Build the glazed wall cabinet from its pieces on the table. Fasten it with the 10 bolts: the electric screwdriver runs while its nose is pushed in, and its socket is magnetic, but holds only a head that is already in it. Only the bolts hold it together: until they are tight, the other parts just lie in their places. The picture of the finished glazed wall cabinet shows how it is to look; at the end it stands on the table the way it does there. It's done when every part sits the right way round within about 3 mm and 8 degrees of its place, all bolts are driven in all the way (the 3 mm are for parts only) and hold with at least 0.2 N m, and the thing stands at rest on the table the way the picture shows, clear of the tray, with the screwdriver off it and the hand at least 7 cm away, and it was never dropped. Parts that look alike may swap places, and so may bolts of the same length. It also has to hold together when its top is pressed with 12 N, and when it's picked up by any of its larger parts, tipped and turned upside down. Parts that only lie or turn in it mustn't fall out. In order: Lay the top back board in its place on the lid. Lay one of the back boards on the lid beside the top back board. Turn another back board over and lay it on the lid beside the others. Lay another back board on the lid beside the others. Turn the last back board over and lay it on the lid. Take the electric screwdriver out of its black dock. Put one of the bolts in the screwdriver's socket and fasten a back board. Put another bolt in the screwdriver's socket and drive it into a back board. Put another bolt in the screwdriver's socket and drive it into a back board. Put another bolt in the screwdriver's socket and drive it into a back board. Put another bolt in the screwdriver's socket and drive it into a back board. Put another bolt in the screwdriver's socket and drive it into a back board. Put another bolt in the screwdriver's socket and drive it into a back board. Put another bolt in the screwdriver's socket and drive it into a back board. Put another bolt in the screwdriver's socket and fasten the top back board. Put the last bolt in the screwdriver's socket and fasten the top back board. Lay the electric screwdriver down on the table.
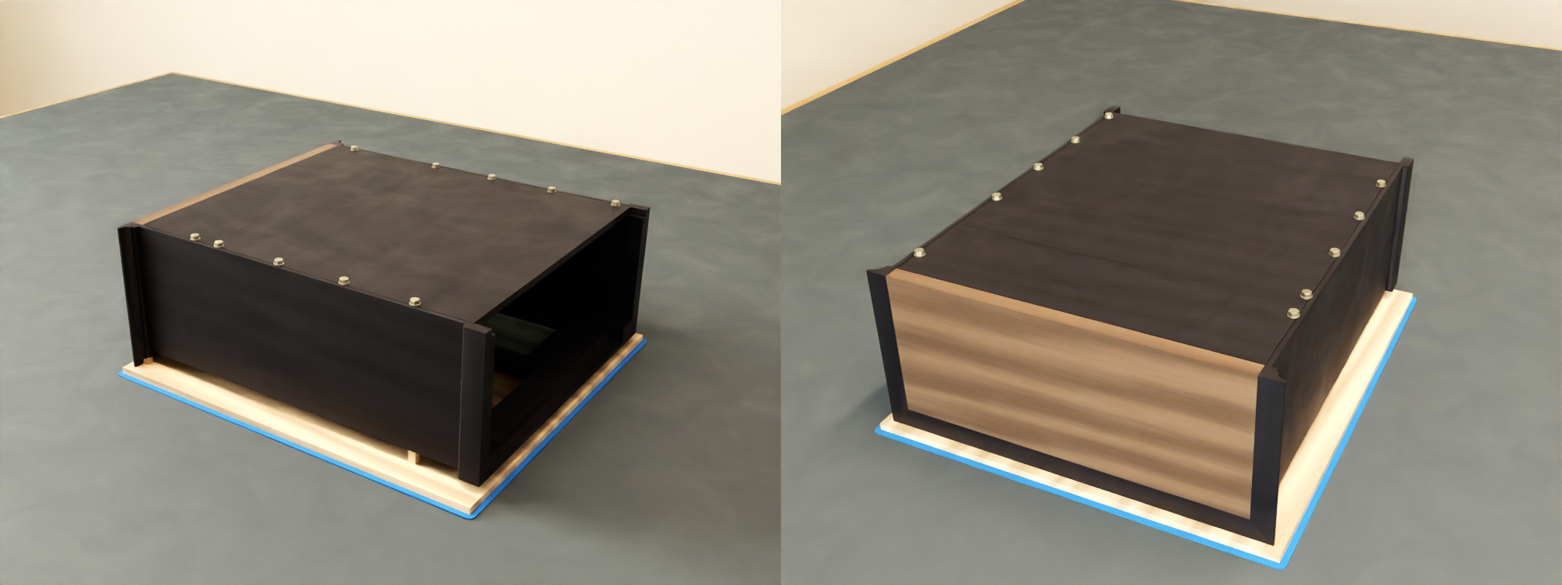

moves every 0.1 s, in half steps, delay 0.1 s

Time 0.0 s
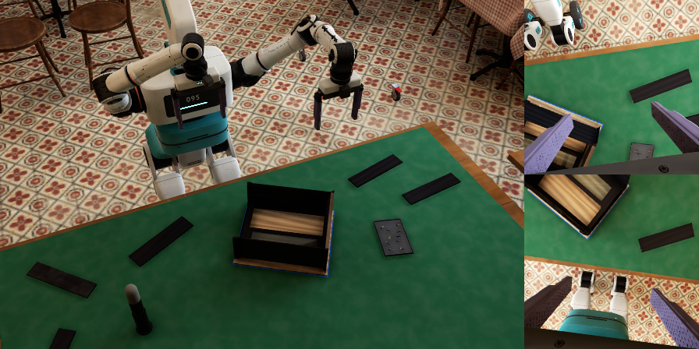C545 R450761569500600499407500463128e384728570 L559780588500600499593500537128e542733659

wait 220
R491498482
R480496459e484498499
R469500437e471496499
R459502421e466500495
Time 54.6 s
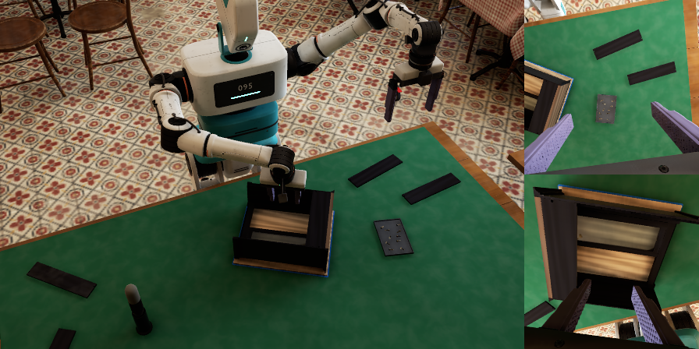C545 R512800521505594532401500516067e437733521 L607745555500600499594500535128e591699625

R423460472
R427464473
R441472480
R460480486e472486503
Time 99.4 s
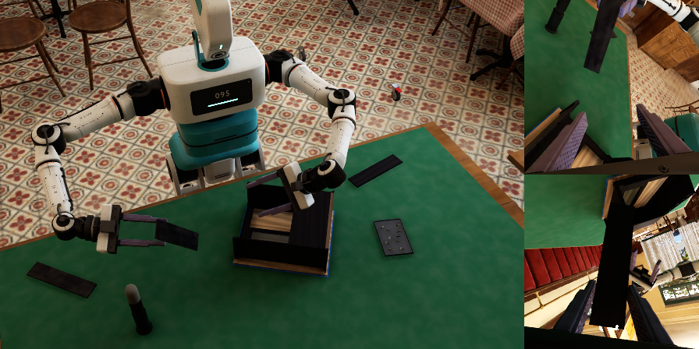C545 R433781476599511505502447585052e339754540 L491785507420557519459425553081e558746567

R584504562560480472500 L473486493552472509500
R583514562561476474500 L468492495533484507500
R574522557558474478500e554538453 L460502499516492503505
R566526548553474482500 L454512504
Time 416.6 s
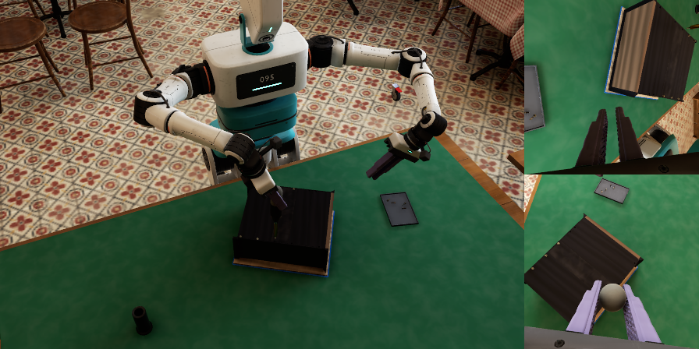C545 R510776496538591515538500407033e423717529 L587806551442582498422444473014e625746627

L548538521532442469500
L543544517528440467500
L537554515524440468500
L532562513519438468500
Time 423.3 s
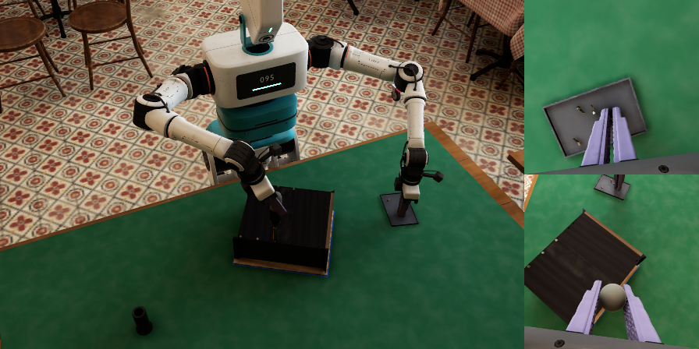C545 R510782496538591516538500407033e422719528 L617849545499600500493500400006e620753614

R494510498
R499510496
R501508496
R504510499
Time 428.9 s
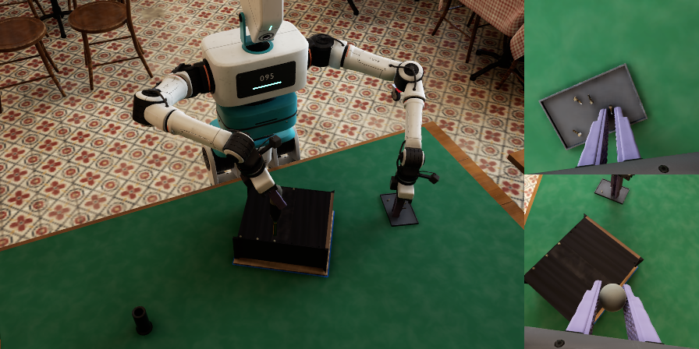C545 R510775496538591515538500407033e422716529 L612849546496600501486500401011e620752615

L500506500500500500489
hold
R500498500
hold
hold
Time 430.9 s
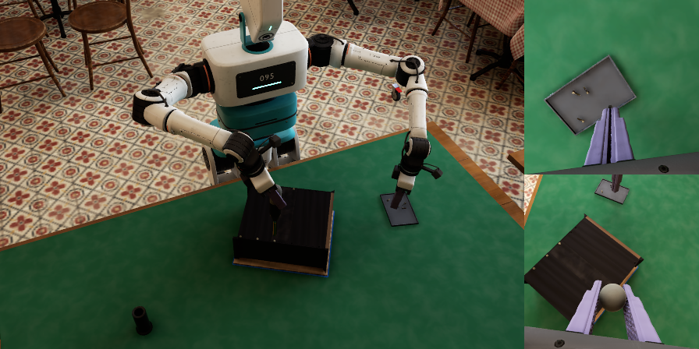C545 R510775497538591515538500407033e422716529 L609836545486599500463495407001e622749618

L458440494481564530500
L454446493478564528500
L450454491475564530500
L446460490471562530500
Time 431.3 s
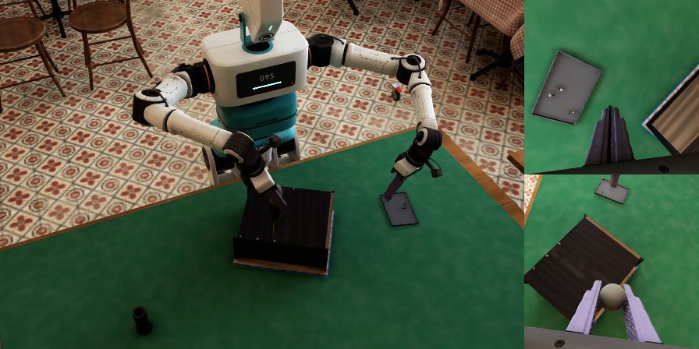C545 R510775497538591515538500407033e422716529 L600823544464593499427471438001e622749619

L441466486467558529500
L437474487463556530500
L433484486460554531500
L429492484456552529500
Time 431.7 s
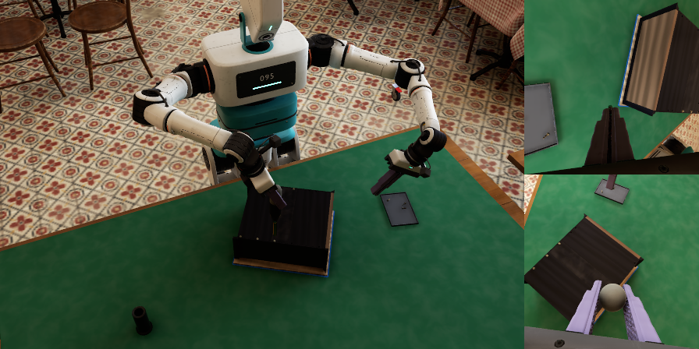C545 R510775497538591515538500407033e422716529 L587815541443582499419444486001e621752617

L427494484454550529500e490526486
R503496503 L425494485451546528500
R515488518 L427494486448542529500
R528478535 L428494488446542528500
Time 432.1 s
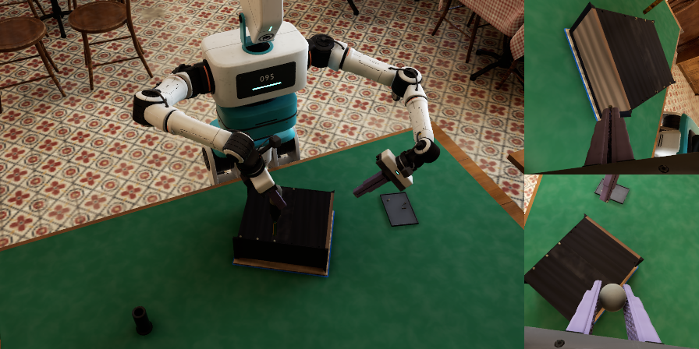C545 R510775497538591515538500407033e422716529 L571813538426567498437432537001e619759614

R542468550 L431492487444538528500
R553462562 L429490484442534529500
R557464570 L427490486440530528500
R557466574501500498500 L425490485438526527500
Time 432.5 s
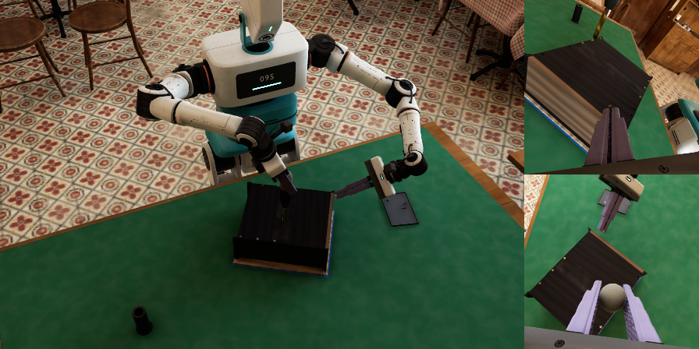C545 R519769507538591515537500407033e426711530 L555812535412548498468447578001e615768610

R558462577 L427492486438522527500
R559460575 L435494486443518525500
R552468564 L450494491453514520500
R540480550 L465496497466508514500
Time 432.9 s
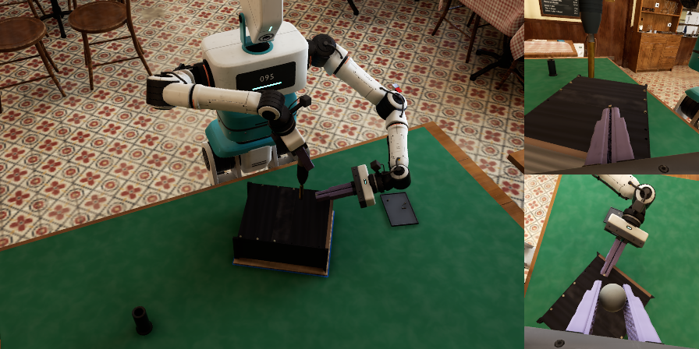C545 R532761524539591515537500407033e434704533 L539810531404528496492484598001e608779607

R524496529 L484498499483502507500
R512506515
L500500500
hold
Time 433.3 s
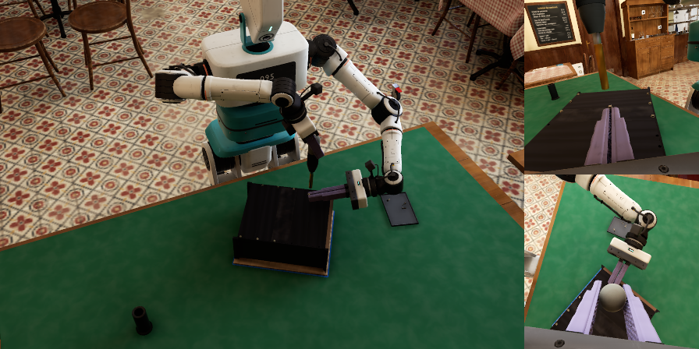C545 R539760531539591515537500407033e439702535 L534809531402520496496500600001e605783607

hold
hold
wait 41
R497504501
R495518503
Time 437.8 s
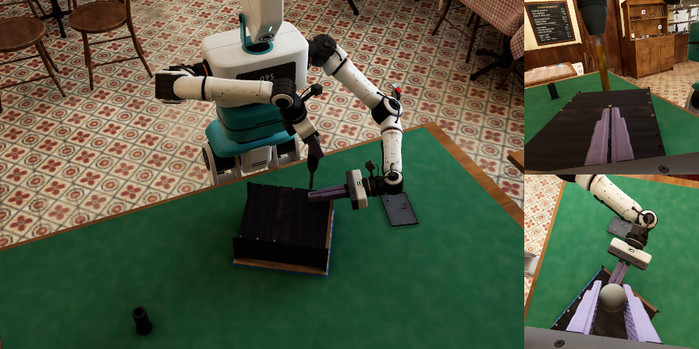C545 R539760531539591515538500407033e439702534 L534809531402521496496500600001e605783607

R495524503e495500496
R496522501
R497516501
R498510499
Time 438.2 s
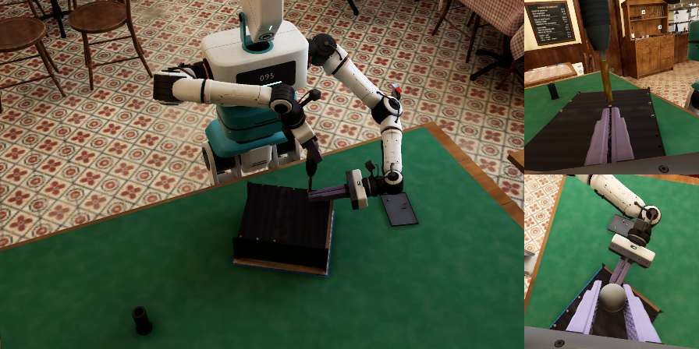C545 R538766532539591515538500407033e437703534 L534809531402521496496500600001e605782607

R500506500
R500506500
R500506500
R498504499
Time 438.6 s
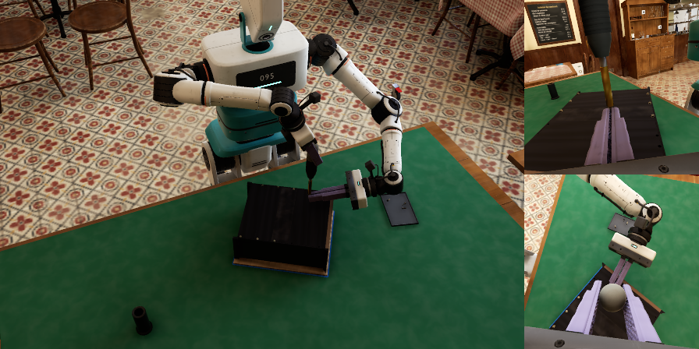C545 R538767532539591515537500407033e437703533 L534810531402521496496500600001e605783607

R498504499
R497508501
R497510501
R497510501
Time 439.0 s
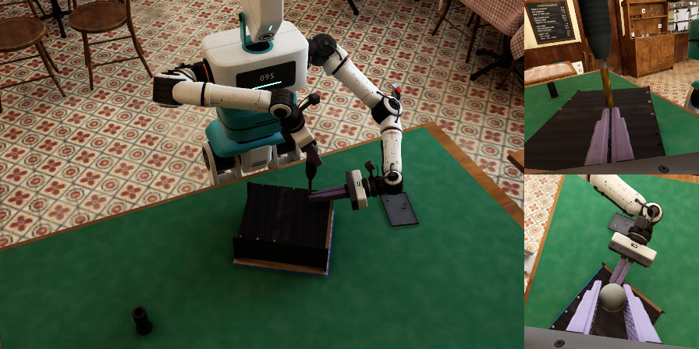C545 R538768532539591515537499407033e437704533 L534810531402522496496499600001e605783607

R498510499
R498510499 L500492500498502506500
L500492500498502512500
R499508502 L498494499499500516500
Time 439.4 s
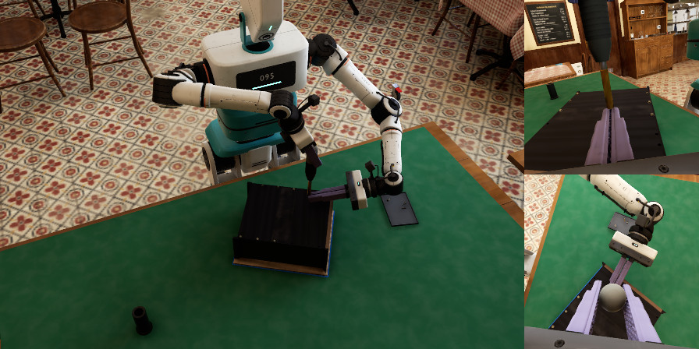C545 R537769532539591516538500407033e437704533 L534810531402520497497500600001e605783607

L498494499499500521500
L499494497499500521500
L499494497499498516500
L498496499
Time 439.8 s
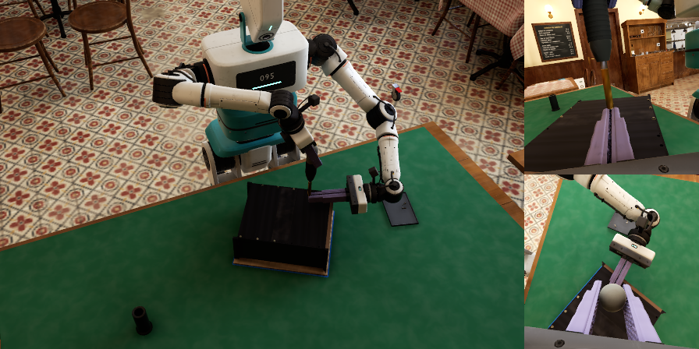C545 R537769532539591515537499407033e437704533 L534810530400507497497500600002e601787605

R499504502
R499498502
R499496502
hold
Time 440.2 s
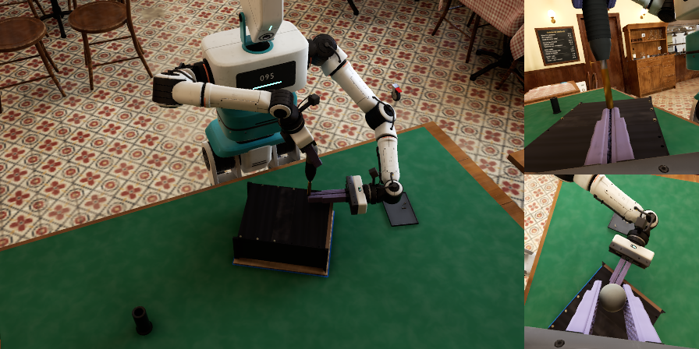C545 R537769531539591515538499407033e437704533 L534810530400505496496500600001e601788606

L500498500
hold
hold
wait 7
L500498500501500503514
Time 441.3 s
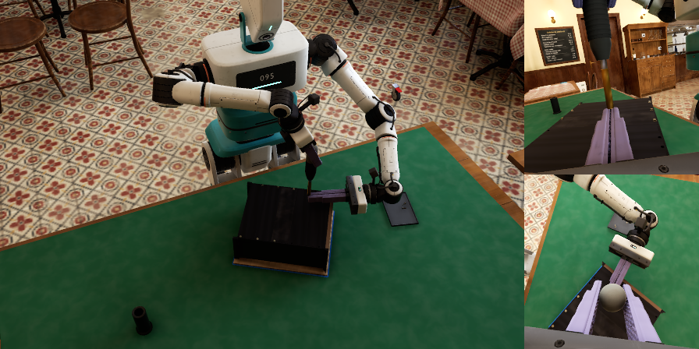C545 R537769532539591515537499407033e437704533 L534810530400505496496500600001e601788606

L500498500501500503510
hold
hold
hold
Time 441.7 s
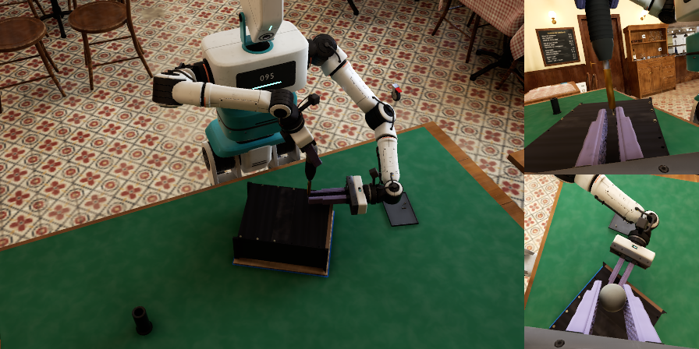C545 R537769532539591516538500407033e437704533 L534809530400504496496500600014e600788605

R500500500 L500498500500500500500
hold
L504500501
R500498500 L512500502
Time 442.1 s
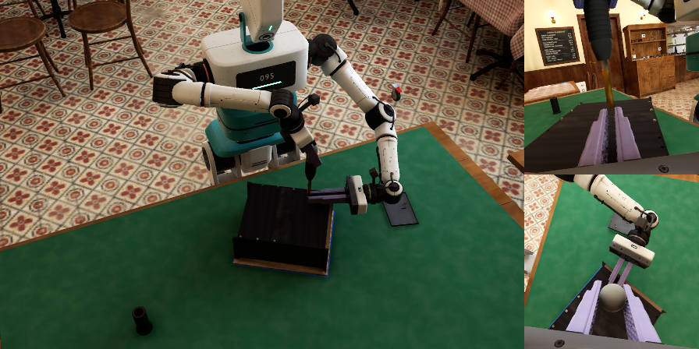C545 R537769532539591515538500407033e437704533 L534809530400505496496500600010e600788605

R500494500 L529498501
R500484500 L542498506502500494500
R503464503 L545504517504500482500
R502460511 L552510528508500471500
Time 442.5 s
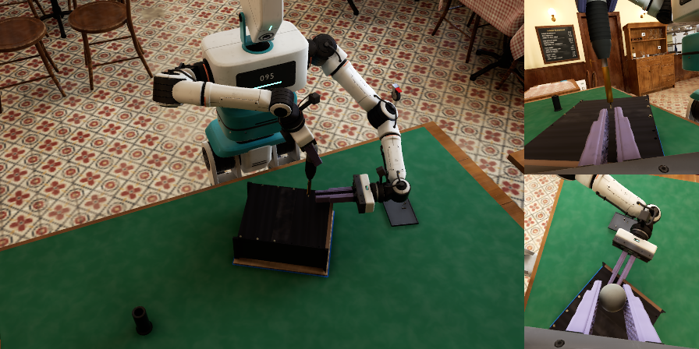C545 R537767532539591516537500407033e437704533 L541809531400508496496499600010e602786606

R505474523 L566514535512500460500
R507498536 L579516540512498451500
R508526551 L589516543510498451500
R508542558 L591514544510498451500
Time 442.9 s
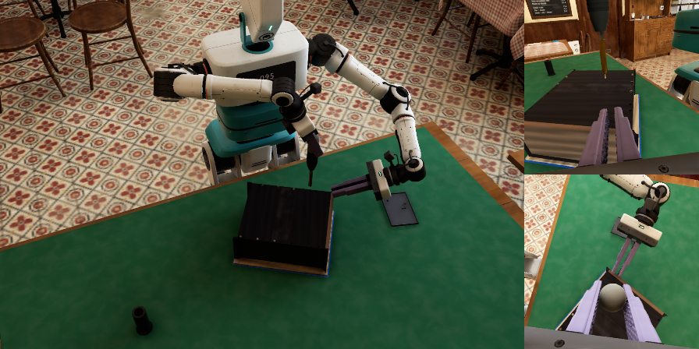C545 R539764538539591515537499407033e438701535 L557812539408539497493493600010e613776614

R508544558 L590512541513496449500e538438538
R507538547 L590510541511494449500
R506530527 L591508542510494451500
R503520510 L591510542510494451500
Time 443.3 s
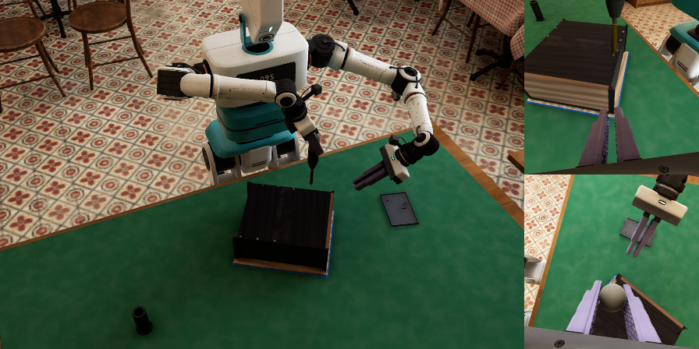C545 R541774549539591515537499407033e440700536 L577815549430571498485489598010e622763624

R499510502 L590514539509492450500
L586520538507492449500
L581530534506492451500
L573544529505492453500
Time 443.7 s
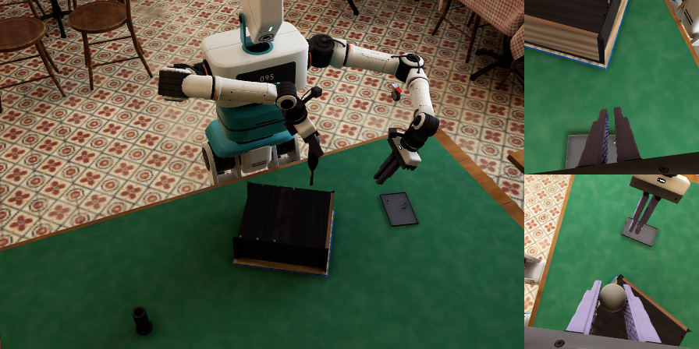C545 R541776550539591515538500407033e441701535 L597818557462592499475491596010e625756632

L565560526505492453500
L556568523505492455500
L545566517503492461500
L532562511501494473500
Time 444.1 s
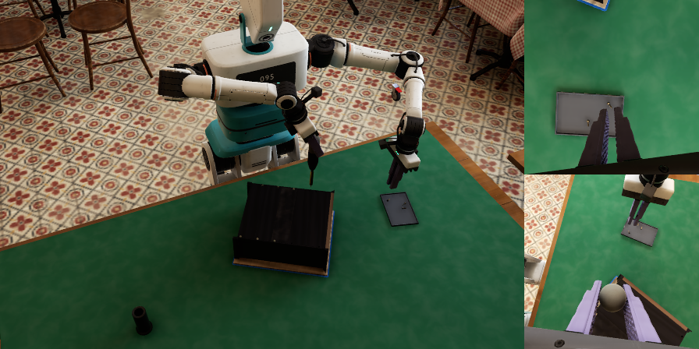C545 R541776550539591515538500407033e441701535 L611832563495600501466497594010e625756636

L515558505
L506542502
L502520501e499498497
hold
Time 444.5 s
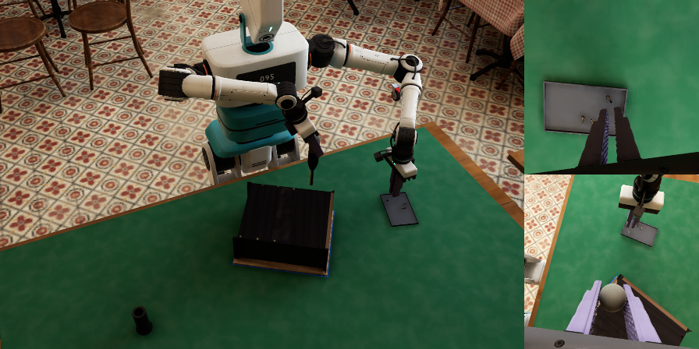C545 R541776550539591515538500407033e441701536 L614842564504600502465500593010e625759635

hold
L500500500
hold
hold
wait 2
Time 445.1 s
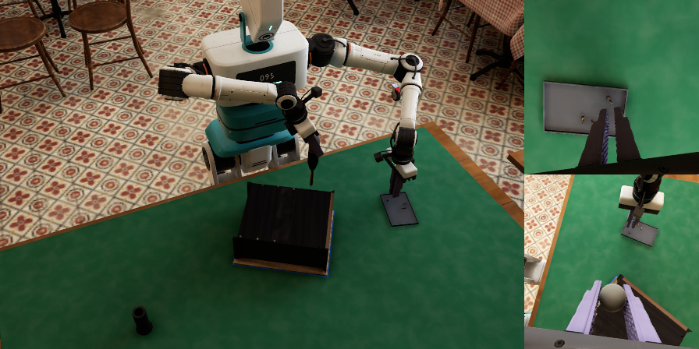C545 R541776550539591515538500407033e441700535 L614842564504600501465500594010e625758635

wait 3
R500500500 L500502500
R497508497 L496508499
R493514496 L492514497
R495512496 L491516497
R499508497 L491516497
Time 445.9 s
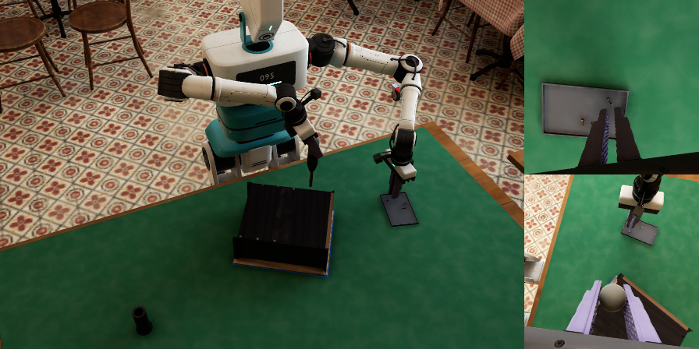C545 R540778549539591515538500407033e441701535 L613844564504600502465500594010e624759634

R498504499 L494514498
R498502499 L498510499
L499508502
L499506502
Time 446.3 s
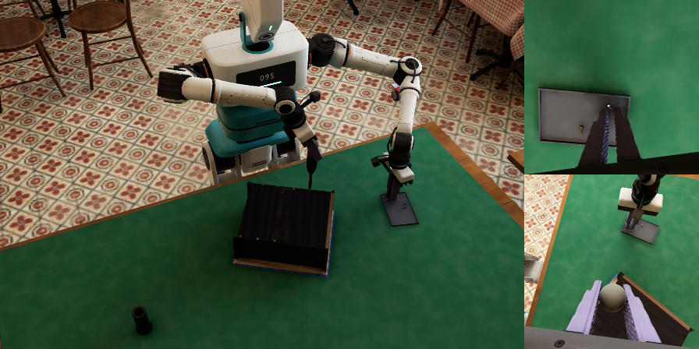C545 R540779549539591515538500407033e440702534 L612847563504600501465500594010e624760633

R500500500 L500504500
R500502500 L500504500
R498504499 L500506500
R498504499 L500506500
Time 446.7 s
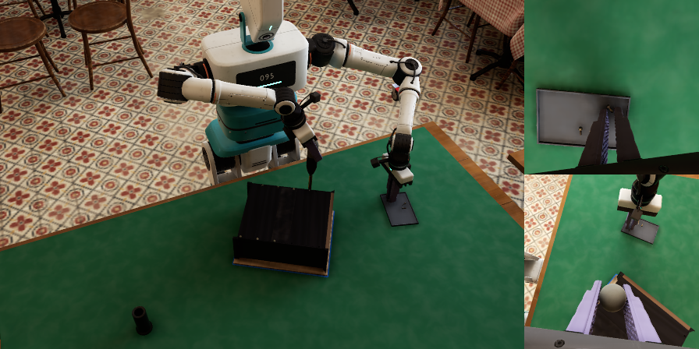C545 R540780549539591515538500407033e441702534 L612848563504600501465500594010e624760633

hold
hold
L500502500501500498489
hold
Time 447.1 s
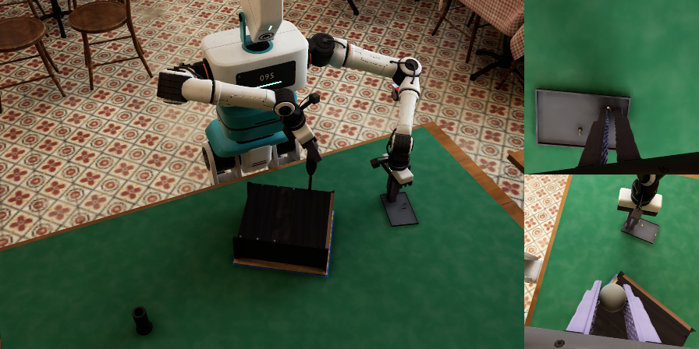C545 R540781549539591516538500407033e440702534 L612849563504600501465500594010e624761633

hold
hold
hold
hold
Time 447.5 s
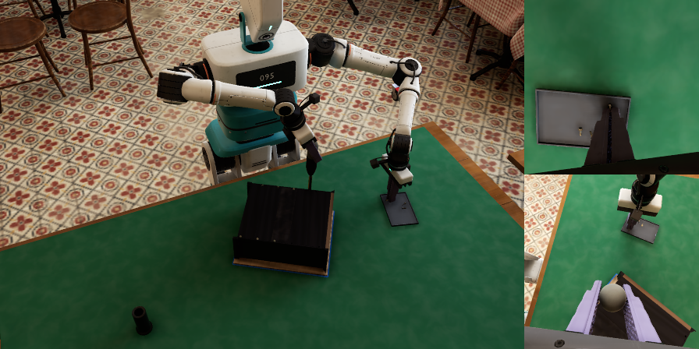C545 R540781549539591516538500407033e440702534 L612849563504600502465500594002e624761633

hold
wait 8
R500502500 L498486499499500502500
R500506500 L496460499
R499506502 L485434495500504513500
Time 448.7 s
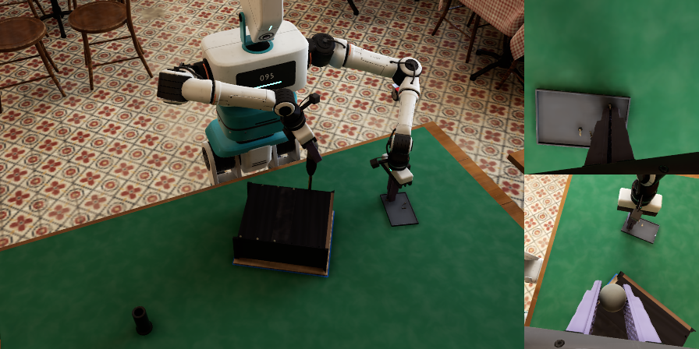C545 R540781549539591516538500407033e440702534 L612848563504600501465500594001e624760633

R497508501 L470418490499508529500
R497512501 L457414483499508540500
R497512497 L450414481498508544500
R499510497 L436422476495510545500
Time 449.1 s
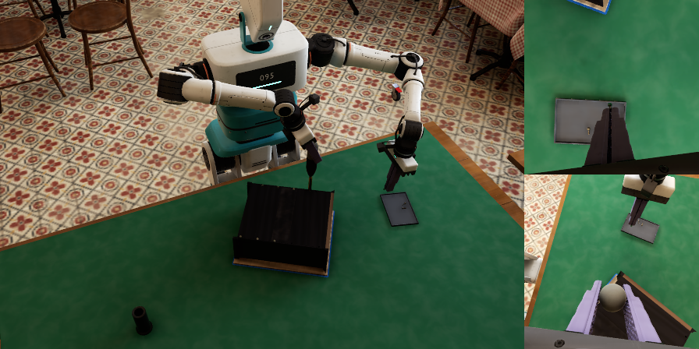C545 R540782549539591515537499407033e441702534 L606831561486599500469495595001e625756634

R503510499499500502500 L427434471495510545500
L417454465495510545500
R502508501 L408472460493510546500
R497508501 L404484459491508545500
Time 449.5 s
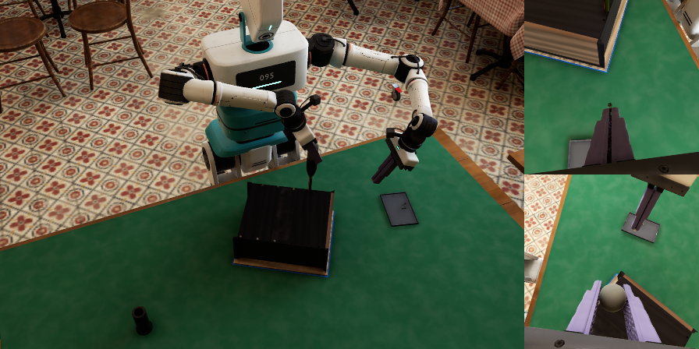C545 R540782549539591516537500407033e441703534 L590816555453588499479490597001e624757630

R496508501 L407490458492506544500e485530463
R497508497 L407492458492506542500
R498508493 L403492456490506541500
R502508494 L402490458490504543500
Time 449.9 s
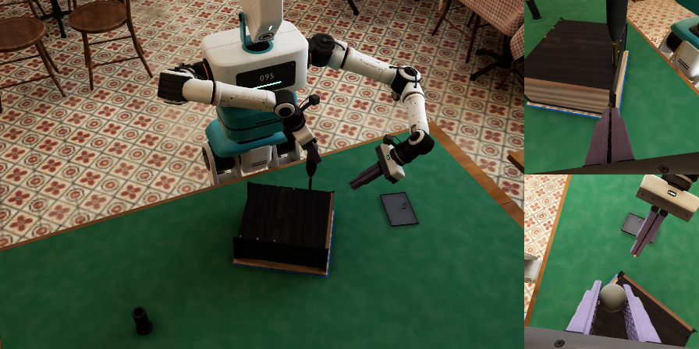C545 R540782549539591515538499407033e441703534 L569813546426568498489490599001e621764621

R503510499 L404488459490504543500
L408488460490504541500
R500508500 L413488464489502539500
R498508499 L430490470491500533500
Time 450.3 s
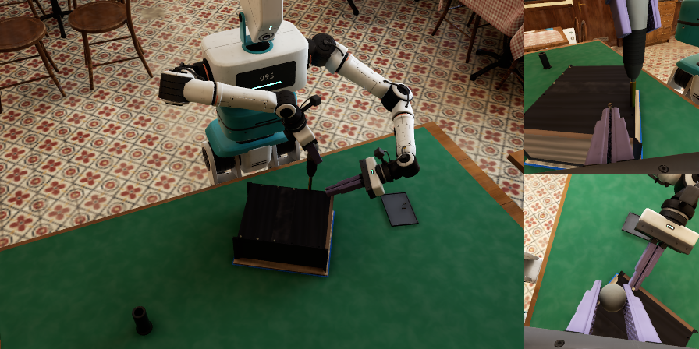C545 R540782549538591516537500407033e442703534 L547811536409540498496495600001e613775612

L449496476494500525500
R500510500 L469500485495500515500
L487500494498500506500
hold
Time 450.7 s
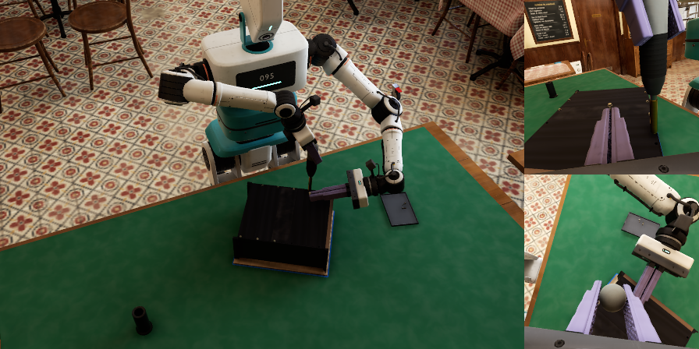C545 R540783549539591516537500407033e441703534 L535810531402521497497500600001e605783607

R501508498
hold
hold
hold
